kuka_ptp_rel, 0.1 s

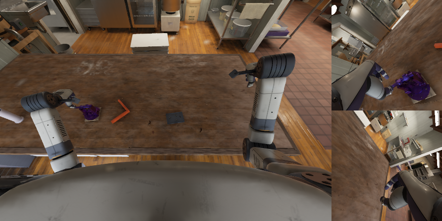R joints 25 25 5 121 2 -104 -4, 530 -409 266, 5 -39 -92, 98 -15 12, 12, tips 15 28 125, 15 66 126, 6 44 74, -10 40 66, -21 39 60. L joints 5 22 31 110 18 -78 -15, 488 525 140, 9 23 -97, -97 -19 -14, 11, tips 15 -28 124, 15 -66 125, 6 -44 74, -10 -40 66, -21 -39 59. Torso joints 720. Base. Head 0 58. Camera 119 0 656, 53 0 -85, 0 -100 0

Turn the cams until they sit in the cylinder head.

R: GRIP(11.9)
L: PTP_REL {A1 -2.53, A2 -1.52, A3 1.35, A4 0.79, A5 0.90, A6 5.83, A7 -1.44}
L: GRIP(11.7)
